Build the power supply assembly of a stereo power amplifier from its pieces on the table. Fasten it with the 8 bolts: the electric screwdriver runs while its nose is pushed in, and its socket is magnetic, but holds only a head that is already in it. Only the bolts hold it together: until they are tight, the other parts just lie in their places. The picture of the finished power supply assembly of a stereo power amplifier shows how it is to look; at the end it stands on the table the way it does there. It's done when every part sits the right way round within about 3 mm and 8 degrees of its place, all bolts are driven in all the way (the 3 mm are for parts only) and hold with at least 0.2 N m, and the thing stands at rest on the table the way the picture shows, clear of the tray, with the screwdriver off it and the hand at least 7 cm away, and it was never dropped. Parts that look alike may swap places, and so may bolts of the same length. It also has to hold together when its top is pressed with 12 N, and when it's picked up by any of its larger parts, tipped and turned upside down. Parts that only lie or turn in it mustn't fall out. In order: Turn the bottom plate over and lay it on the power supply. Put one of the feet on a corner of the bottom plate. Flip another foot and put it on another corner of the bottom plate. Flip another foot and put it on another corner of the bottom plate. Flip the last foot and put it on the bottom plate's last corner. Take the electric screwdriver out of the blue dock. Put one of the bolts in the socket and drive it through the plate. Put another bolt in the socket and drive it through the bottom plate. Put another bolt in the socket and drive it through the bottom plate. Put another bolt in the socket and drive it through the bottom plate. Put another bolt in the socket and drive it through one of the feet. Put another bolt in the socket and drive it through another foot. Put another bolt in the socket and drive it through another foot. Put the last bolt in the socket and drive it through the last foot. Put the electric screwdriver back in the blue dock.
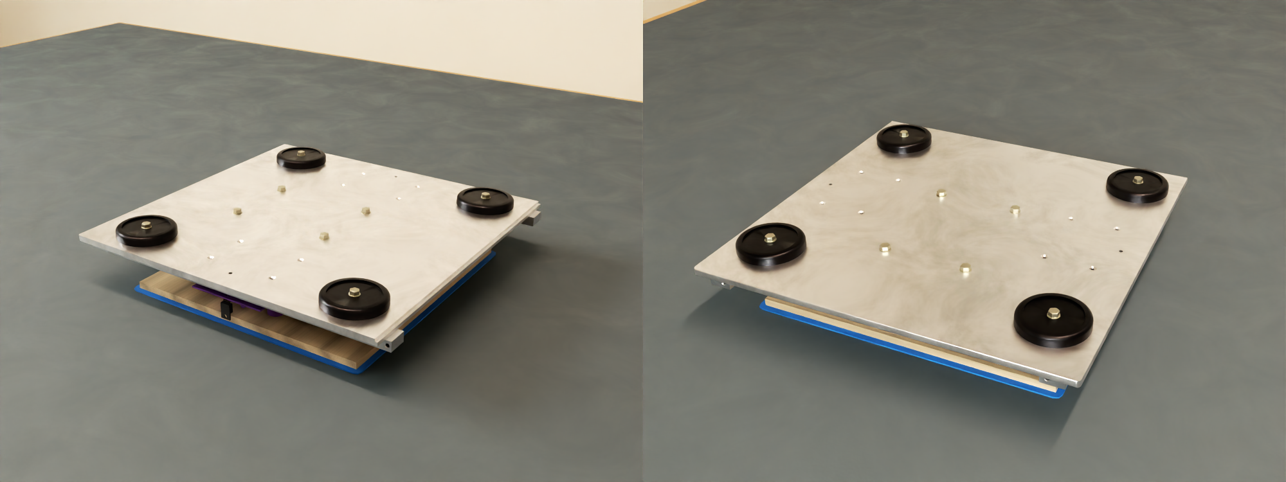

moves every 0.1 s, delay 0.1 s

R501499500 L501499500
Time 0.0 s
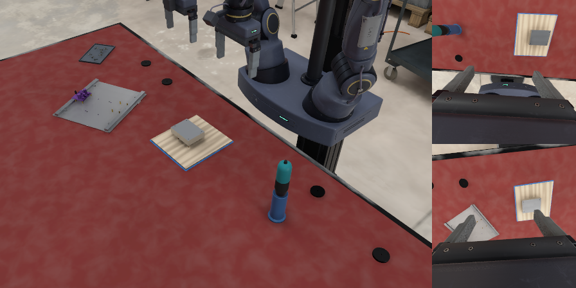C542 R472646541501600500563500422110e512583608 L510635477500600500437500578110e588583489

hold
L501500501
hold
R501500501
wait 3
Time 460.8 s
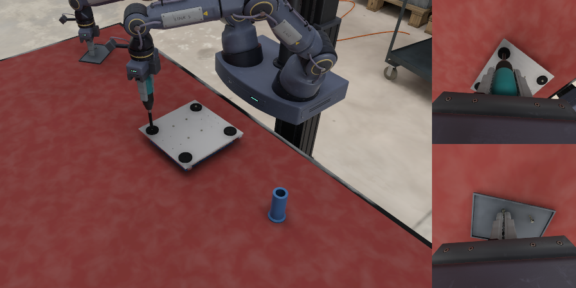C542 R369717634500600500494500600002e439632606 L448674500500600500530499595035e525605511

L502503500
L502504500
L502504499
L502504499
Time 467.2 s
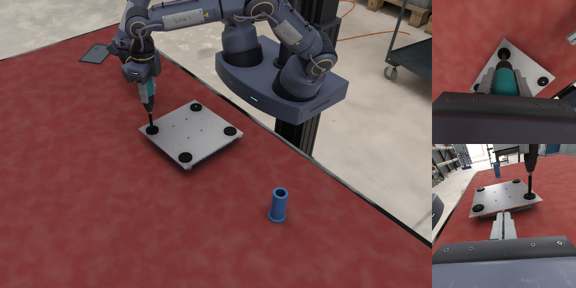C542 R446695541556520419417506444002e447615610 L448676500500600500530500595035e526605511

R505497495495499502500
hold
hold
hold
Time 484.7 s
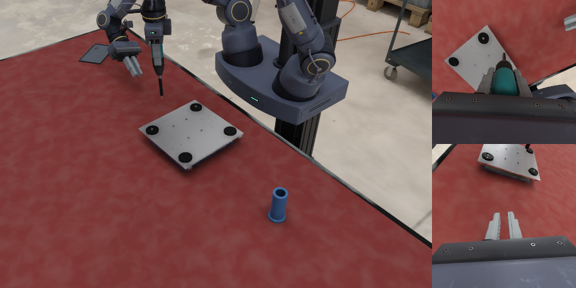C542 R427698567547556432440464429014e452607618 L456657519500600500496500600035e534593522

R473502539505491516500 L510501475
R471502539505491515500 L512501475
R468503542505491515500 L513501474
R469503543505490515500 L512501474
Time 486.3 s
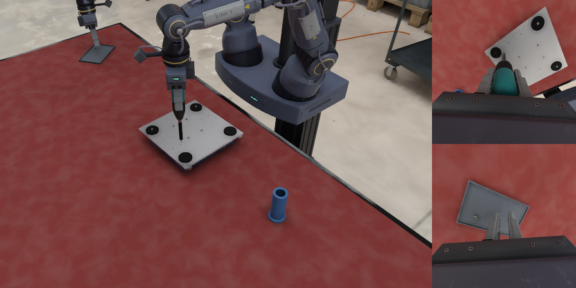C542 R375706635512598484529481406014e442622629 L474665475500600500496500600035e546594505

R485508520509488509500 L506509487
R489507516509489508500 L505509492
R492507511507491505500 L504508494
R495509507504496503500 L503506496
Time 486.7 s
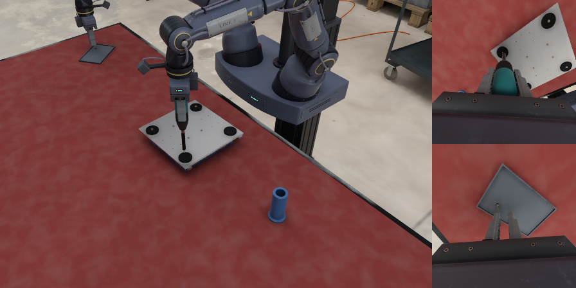C542 R369710644502600498546497411014e440625629 L476669470500600500496500600035e546595502

R498509504 L501504498
R500504502 L501500499
hold
hold
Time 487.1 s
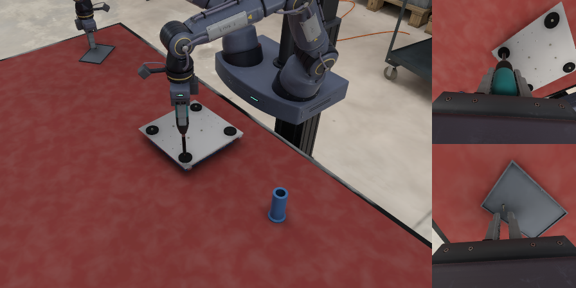C542 R367713645500600500548500412014e439627629 L476671469500600500496500600035e546596502

hold
hold
hold
hold
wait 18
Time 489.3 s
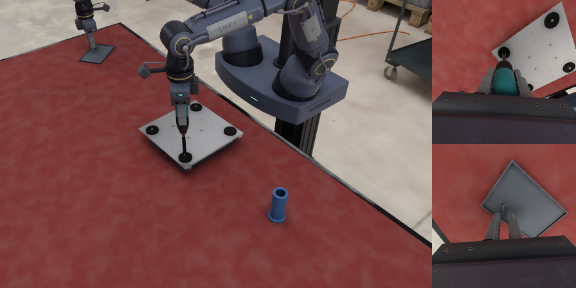C542 R367713645500600500548500412014e439627629 L476671469500600500496500600035e546596502

hold
hold
hold
hold
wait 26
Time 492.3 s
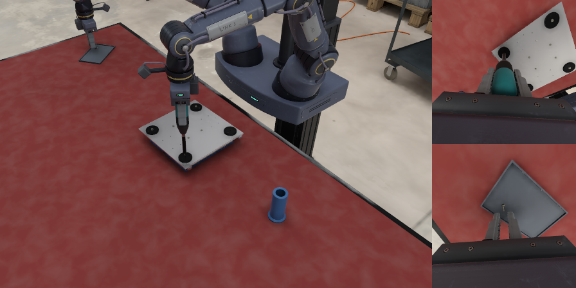C542 R367713645500600500548500412014e439627629 L476671469500600500496500600035e546596502

hold
hold
hold
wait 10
R503499501 L501499500
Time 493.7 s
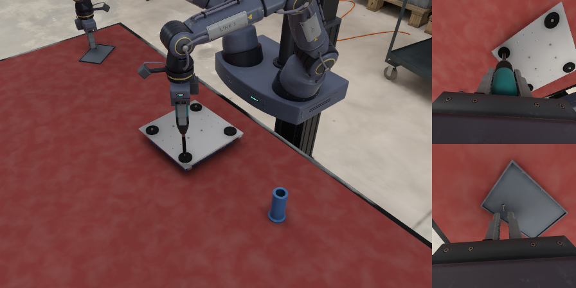C542 R367713645500600500548500412014e439627629 L476671469500600500496500600035e546596502

R507500503500499500500 L502501500
R511502505 L502502500
R513503506
R513504506 L502500500
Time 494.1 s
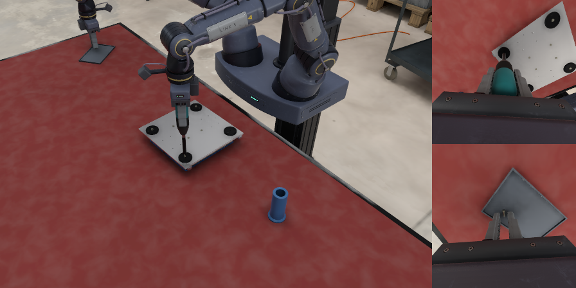C542 R370714647500600500549500413014e440625629 L476672469500600500496500600035e546596501

R508504504
R504504501 L502499501
R502504500 L500498500
R501503500500500500486 L500498499
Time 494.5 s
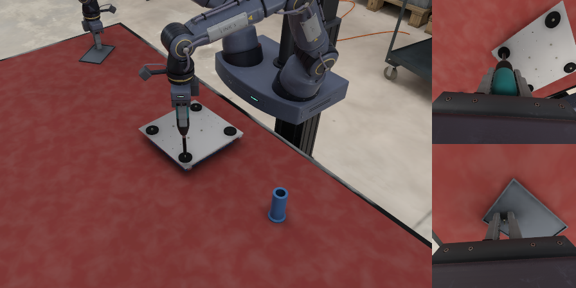C542 R373716648500600500549500413014e441623630 L476672469500600500496500600035e546596501

L502499498
hold
L502499500
L501499501
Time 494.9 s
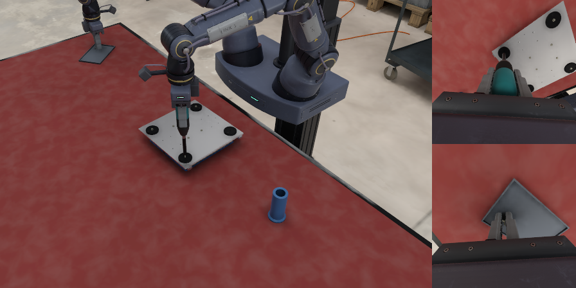C542 R373717648500600500549500413007e441623630 L476672469500600500496500600035e546596501

hold
L501499500
L501499500
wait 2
R502500499
R504498498
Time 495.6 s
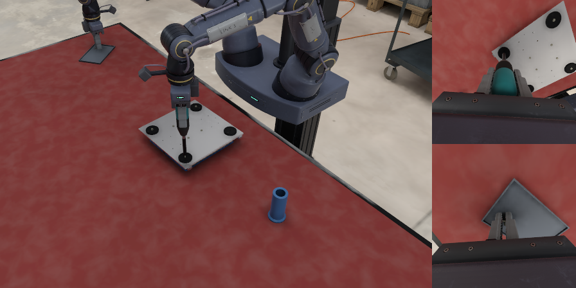C542 R373717648500600500549500413006e441623630 L476673469500600500496500600035e546596501

R506497497
R505497497
R504499498
R502500499
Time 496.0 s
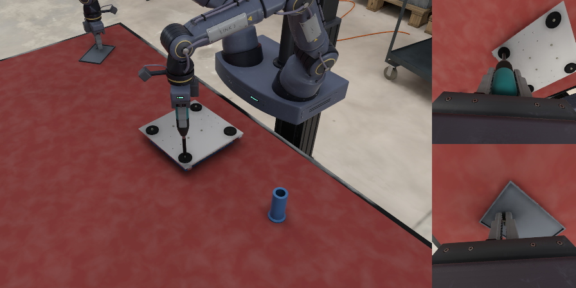C542 R374716647500600500549500413006e442622629 L476673469500600500496500600035e546596501

R501500500500500501514
R500499500500500501504
R500498499
R499494498
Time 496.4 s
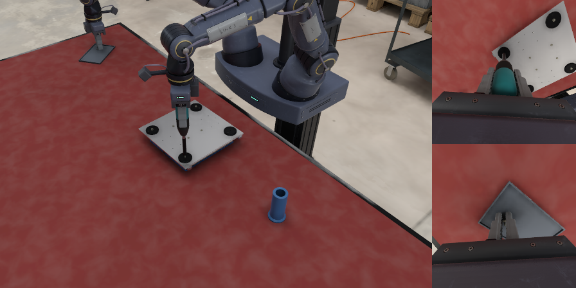C542 R374717647500600500549500413013e442621629 L476673469500600500496500600035e546596501

R497490497
R492490495
R489492493
R489495494
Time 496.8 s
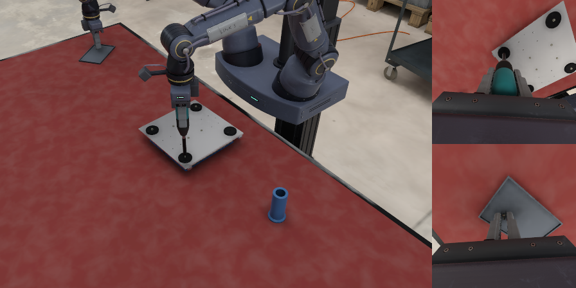C542 R372714646500600500549500413010e442622629 L476673469500600500496500600035e546596501

R493497496
hold
hold
hold
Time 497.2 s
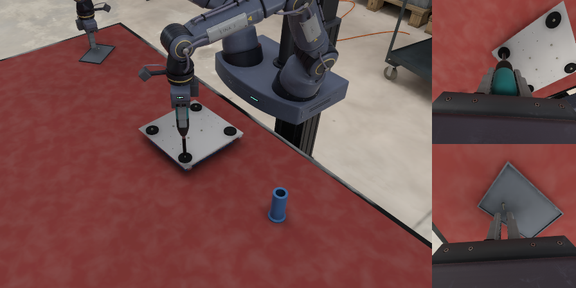C542 R368713644500600500549500413010e440625628 L476673469500600500496500600035e546596501

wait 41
R503502501 L501500500
R505506502 L502501500
R505507502500499500500 L502501500
R504506501 L502500500
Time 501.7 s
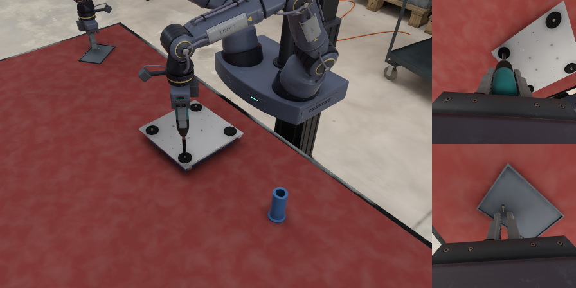C542 R369714644500600500549500413010e440625628 L476673469500600500496500600035e546596501

R502505501 L502500499
R501504500500500500490
L502500500
L501500502
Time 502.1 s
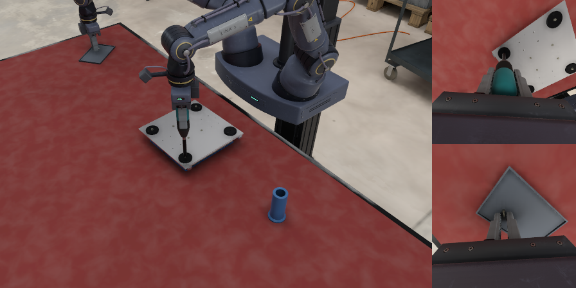C542 R370717645500600500549500413010e440625628 L476674469500600500496500600035e546596501

L500500502
L499500500
L500499499
L502499499
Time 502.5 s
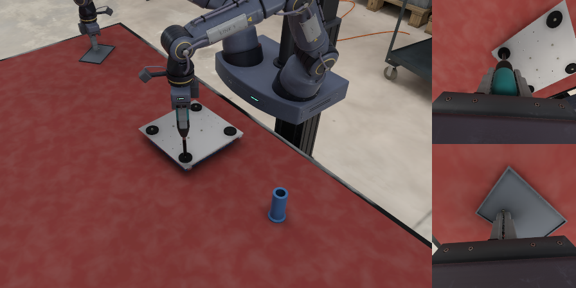C542 R370717644500600500549500413002e440625628 L476674469500600500496500600035e545596501

hold
L502500500
L501501501
L501502501
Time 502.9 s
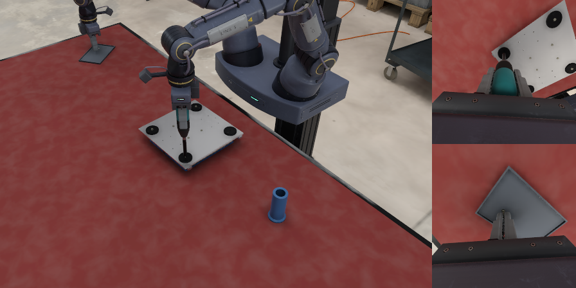C542 R370717644500600500549500413002e440625628 L476674469500600500496500600035e546596501

L501504500
L501505500
hold
hold
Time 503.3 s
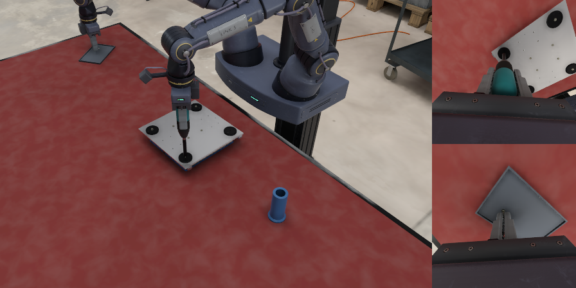C542 R370717644500600500549500413002e440625628 L476674469500600500496500600035e546596501

hold
hold
L501503500
hold
